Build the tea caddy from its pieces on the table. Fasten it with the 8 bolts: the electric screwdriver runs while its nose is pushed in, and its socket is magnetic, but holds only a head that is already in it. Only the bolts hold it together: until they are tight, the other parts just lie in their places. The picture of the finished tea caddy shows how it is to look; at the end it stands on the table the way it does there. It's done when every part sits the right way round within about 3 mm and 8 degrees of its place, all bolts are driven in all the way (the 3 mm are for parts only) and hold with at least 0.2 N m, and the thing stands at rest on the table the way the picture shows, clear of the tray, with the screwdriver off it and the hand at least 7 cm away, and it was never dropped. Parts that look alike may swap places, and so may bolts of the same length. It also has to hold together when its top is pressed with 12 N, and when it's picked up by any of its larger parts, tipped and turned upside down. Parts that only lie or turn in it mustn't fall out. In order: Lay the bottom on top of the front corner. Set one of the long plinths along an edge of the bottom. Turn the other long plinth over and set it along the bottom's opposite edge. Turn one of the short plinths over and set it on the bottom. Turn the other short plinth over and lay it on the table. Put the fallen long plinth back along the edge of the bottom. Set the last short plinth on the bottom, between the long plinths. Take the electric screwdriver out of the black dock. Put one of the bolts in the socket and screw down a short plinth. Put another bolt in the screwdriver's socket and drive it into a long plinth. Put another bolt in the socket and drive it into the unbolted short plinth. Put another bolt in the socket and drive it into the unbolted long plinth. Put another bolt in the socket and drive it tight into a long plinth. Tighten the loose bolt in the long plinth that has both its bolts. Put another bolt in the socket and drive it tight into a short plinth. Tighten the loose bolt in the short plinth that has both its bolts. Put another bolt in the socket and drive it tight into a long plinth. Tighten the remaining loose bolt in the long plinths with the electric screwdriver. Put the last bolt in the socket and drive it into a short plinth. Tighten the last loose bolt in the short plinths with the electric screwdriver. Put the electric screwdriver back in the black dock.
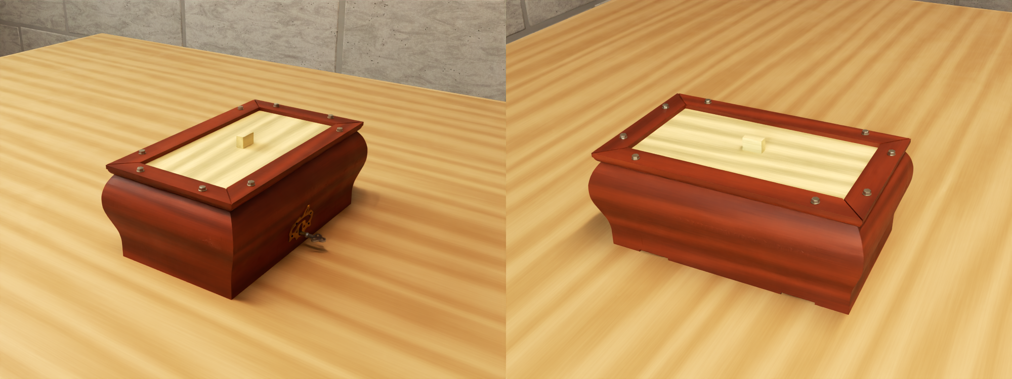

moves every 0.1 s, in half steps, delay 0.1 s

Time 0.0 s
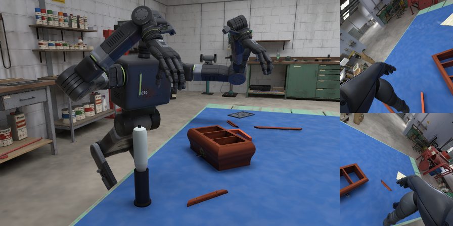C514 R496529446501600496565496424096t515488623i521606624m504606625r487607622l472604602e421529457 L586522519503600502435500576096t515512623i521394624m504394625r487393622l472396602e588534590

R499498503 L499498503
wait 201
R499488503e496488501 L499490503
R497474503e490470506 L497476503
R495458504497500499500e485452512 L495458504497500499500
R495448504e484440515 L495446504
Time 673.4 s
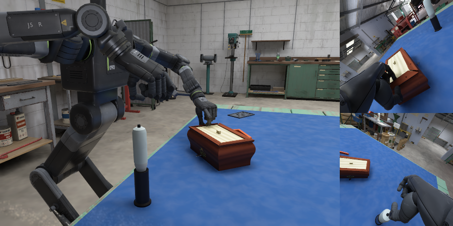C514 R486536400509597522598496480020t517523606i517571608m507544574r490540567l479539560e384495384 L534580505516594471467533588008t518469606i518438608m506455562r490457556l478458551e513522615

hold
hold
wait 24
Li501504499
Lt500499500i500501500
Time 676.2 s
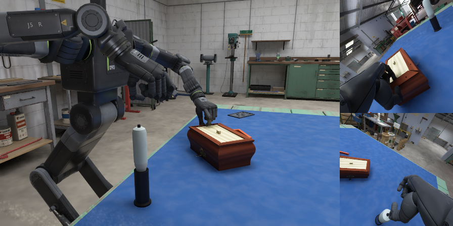C514 R486536400509597522598496480020t517523606i517571608m507544574r490540567l479539560e384495384 L534580505516594471468533589008t518469606i518438608m506455562r490457556l478458551e513522615

Lt500501500i500499500
Lt500502500i500499500
Lt500502500i500498500
Lt500503500i500498500
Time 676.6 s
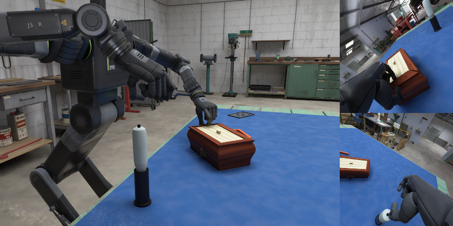C514 R486536400509597522598496480020t517523606i517571608m507544574r490540567l479539560e384495384 L534580505516594471468533589011t518471607i518436608m506455563r490457556l478458551e513522615

Lt499505500i499495499m500501502r500501502l500501501
Lt499503500m500501506r500503503l500502504
Lm500502507r500502506l501503504
Lm500501507r500500505l501501505
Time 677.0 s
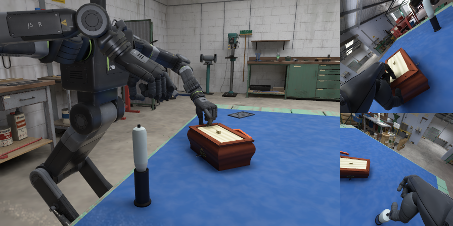C514 R486536400509597522598496480020t517523606i517571608m507544574r490540567l479539560e384495384 L534580505516594471468533589016t517475607i517431607m506456568r490459560l478460554e513522615

Lm500500506r500500503
Lr500500502l500500503
L501498502r500500502
L503494501r500500502l500500502
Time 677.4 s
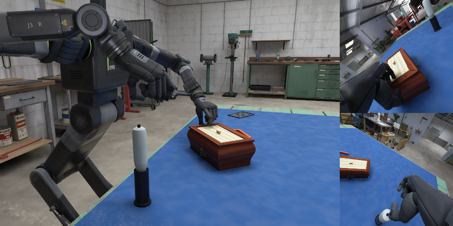C514 R486536400509597522598496480020t517523606i517571608m507544574r490540567l479539560e384495384 L534580505516594471468533589016t517475607i517431607m506457574r490459564l479461558e513522615

L503490501r500500502
L501482504l500500501
L503474507r500501501
L509462512
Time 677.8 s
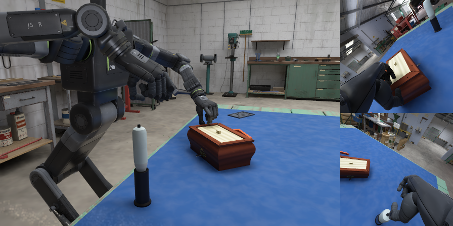C514 R486536400509597522598496480020t517523606i517571608m507544574r490540567l479539560e384495384 L535577505516594471468533589016t517475607i517431607m506457574r490459566l478461559e513520616

L512458515
L512462515
L509476512
L507488506
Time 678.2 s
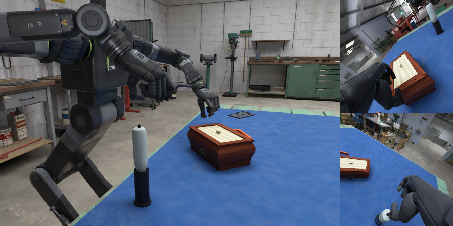C514 R486536400509597522598496480020t517523606i517571608m507544574r490540567l479539560e384495384 L537570508516594471468533589016t517475607i517431607m506457574r490460566l478461559e513514618

hold
hold
hold
L501500502
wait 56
Rt501498503i500503504m500500502
Rt501491511i500512513m499502518r500499509l501499503
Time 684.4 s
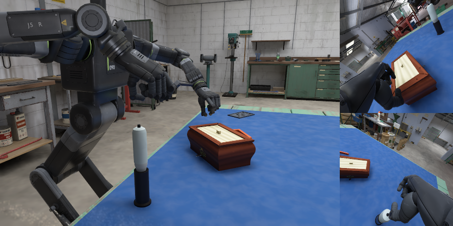C514 R486536400509597522598496480020t517523607i517571608m507544574r490540567l479539560e384495384 L537569508516594471468533589016t517475607i517431607m506457574r490460566l478461559e513514618

Rt501479517i501524517m498516538r499505532l501499521
Rt501472513i503525511m498548545r497537552l498519544
Rt500475505i505519502m499558530r497563543l493555541
Rt498487500m500543511r499559519l491563519
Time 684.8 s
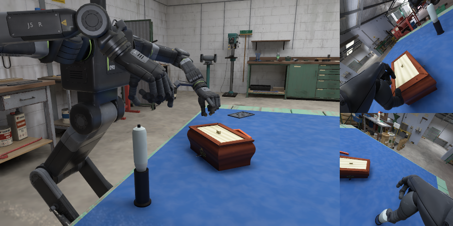C514 R486536400509597522598496480075t518497624i518599625m504574622r488559614l478546597e384495384 L537569508516594471468533589016t517475607i517431607m506457574r490460566l478461559e513514618

Rt497494499i502505499m500520500r500531502l495543498
Rr500512498l500515495
Rm500503500r500504499l501506497
hold
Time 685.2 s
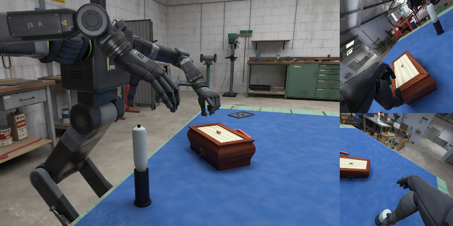C514 R486536400509597522598496480096t515488623i521606624m504605625r487606622l472602604e384495384 L537569508516594471468533589016t517475607i517431607m506457574r490460566l478461559e513514618

hold
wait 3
L501494502
L501484502
L502470506503498501500
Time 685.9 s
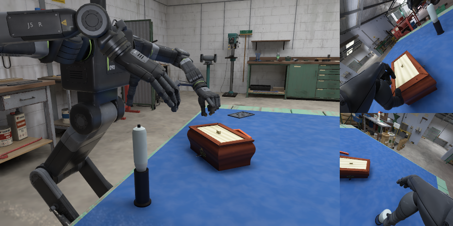C514 R486536400509597522598496480096t515488623i521606624m504607625r487607621l472604602e384495384 L537569508516594471468533589016t517475607i517431607m506457574r490460566l478461559e513513619

L504450509506496504500
L508432516512492510500
L514420531521488516500
L516418547526482522500
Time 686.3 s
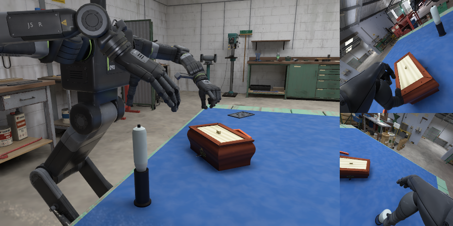C514 R486536400509597522598496480096t515488623i521606624m504607625r487607621l472604602e384495384 L538558511513597477462526589016t517475607i517431607m506457574r490460566l478461559e513505620

L521422565525474527500
L523428581521468526500
L522440592509466524500
L522446603499462520500
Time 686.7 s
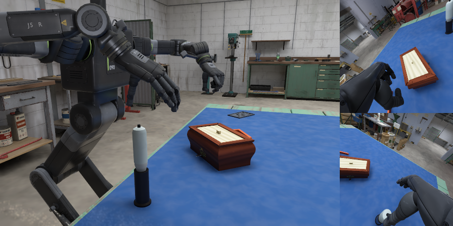C514 R486536400509597523598496480096t515488623i521606624m504607625r487607621l472604602e384495384 L542543524499600493444505583016t517475607i517431607m506457574r490460566l478461559e508498626

L524454608493458515500
L524462608491458514500
L522472597490464512500
L517482579492470507500
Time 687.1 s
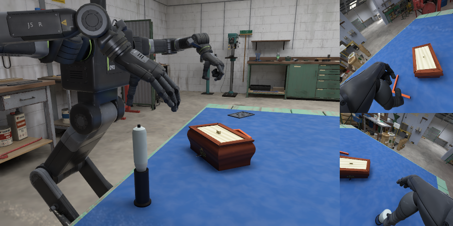C514 R486536400509597522598496480096t515488623i521606624m504607625r487607621l472604602e384495384 L547534545490599486423501563016t517475607i517431607m506457574r490460566l478461559e492498636

L511490551495480504500
L509494529497488503500
L506498510
hold
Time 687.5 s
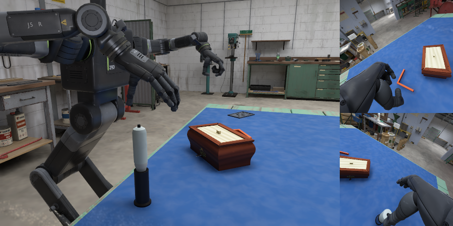C514 R486536400509597522598496479096t515488623i521606624m504607625r487607621l472604602e384495384 L549532555489598481415501553016t517475607i517431607m506457574r490460566l478461559e486498639

L502500499
hold
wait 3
B497501500
B489505500
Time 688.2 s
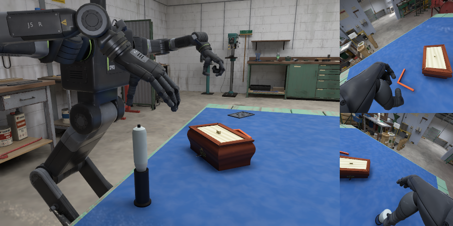C514 R486536400509597522598496480096t515488623i521606624m504607625r487607621l472604602e383495384 L549532555489598481415501553016t517475607i517431607m506457574r490460566l478461559e486498639

B476510500
B464515500
B454519500
B448521500
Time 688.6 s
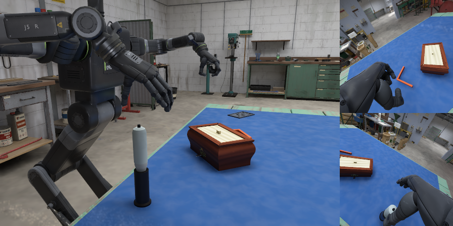C514 R478536408509597523598496480096t515488623i521606624m504607625r487607621l472604602e372494395 L541532563489598481415500553016t517475607i517431607m506457574r490460566l478461559e474498650

B447522500
B450521500
B456518500
B465514501
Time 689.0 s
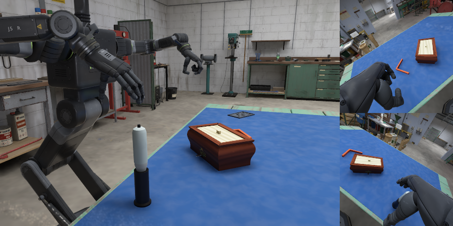C514 R459535426509597522598495480096t515488623i521606624m504607625r487607621l472604602e356495410 L522532581489598481415501553016t517475607i517431607m506457574r490460566l478461559e458498666

B477509501
hold
hold
hold
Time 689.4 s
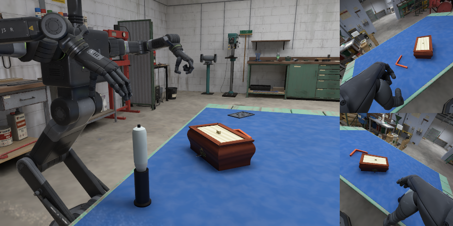C514 R453535432509597522598495480096t515488623i521606624m504607625r487607621l472604602e352495414 L516532587489598480415501552016t517475607i517431607m506457574r490460566l478461559e454498670

hold
hold
hold
hold
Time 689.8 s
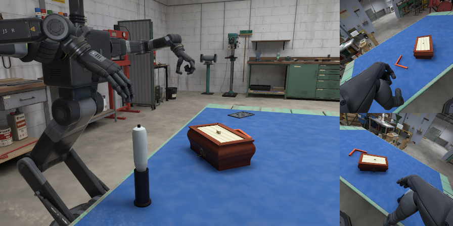C514 R454536431509597522598496480096t515488623i521606624m504607625r487607621l472604602e351495414 L517532586489598481415501553016t517475607i517431607m506457574r490460566l478461559e453498670

hold
hold
hold
hold
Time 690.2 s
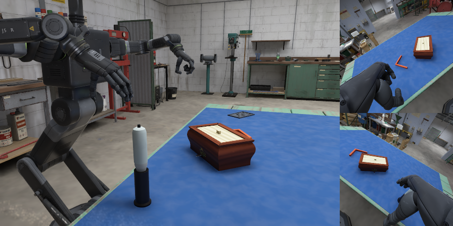C514 R454536431509597522598496480096t515488623i521606624m504607625r487607621l472604602e351495414 L517532586489598481415501552016t517475607i517431607m506457574r490460566l478461559e453498670

hold
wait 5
R500502500494498500500
R502506499485494501500
R504514500474488504500
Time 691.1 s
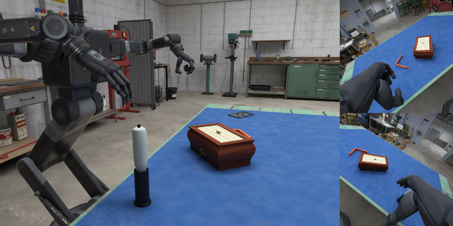C514 R454536431508598518598495482096t515488623i521606624m504607625r487607621l472604602e352495414 L517532586489598481415501553016t517475607i517431607m506457574r490460566l478461559e453498670

R506520500464484505500
R506526500453480505500
R507526502448478505500
R507528502448478503500
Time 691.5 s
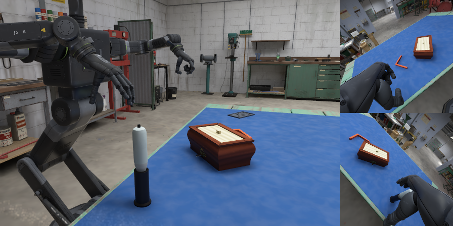C514 R455541430504599489600495496096t515488623i521606624m504607625r487607621l472604602e357499412 L517532586489598481415501552016t517475607i517431607m506457574r490460566l478461559e453498670

R506530500446478499500
R504532499445478497500
R502530499447478497500
R503532501448478494500
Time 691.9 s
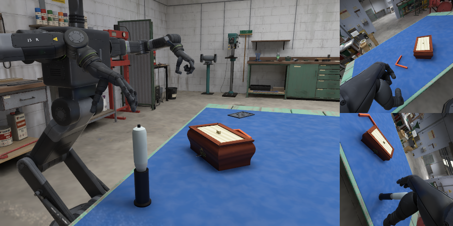C514 R456546428510588454599496513096t515488623i521606624m504607625r487607621l472604602e361503412 L517532586489598481415501553016t517475607i517431607m506457574r490460566l478461559e453498670

R504534500448478492500
R504534500448476488500
R505532496449478485500
R502532495449478485500
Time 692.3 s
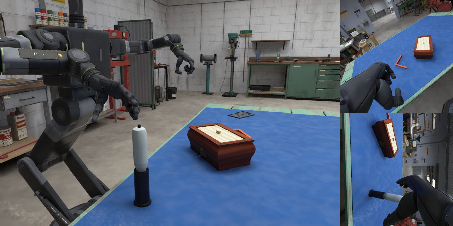C514 R457552427525565429595497530096t515488623i521606624m504607625r487607621l472604602e361507412 L517532586489598481415501553016t517475607i517431607m506457574r490460566l478461559e453498670

R504532494449478485500
R504532494449476483500
R503534492449476483500
R501534491450476483500
